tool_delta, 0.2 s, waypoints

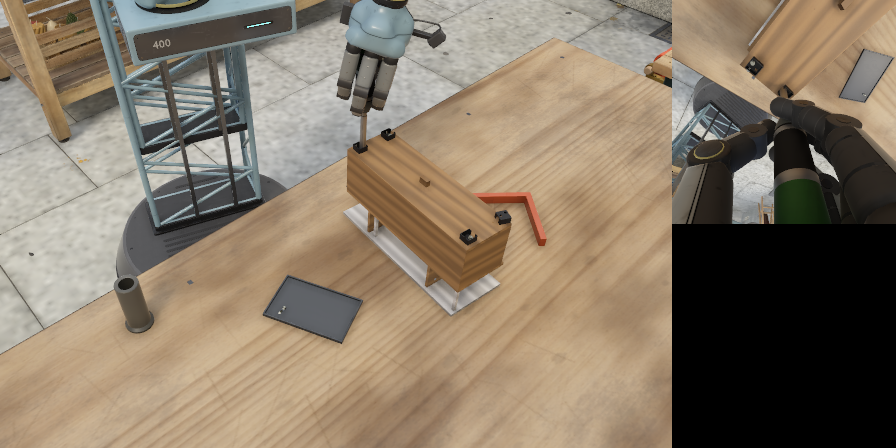R 43 608 919, -20 98 -2, -22 -7 -97, 19, tips 0 -18 176, 30 -6 174, 0 24 178, -30 -7 174. Base. Camera 1638, 0 71 71, 100 0 0

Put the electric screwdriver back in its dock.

R501500503500500500485t500513495i500500500m500478491r500500500 B500500500
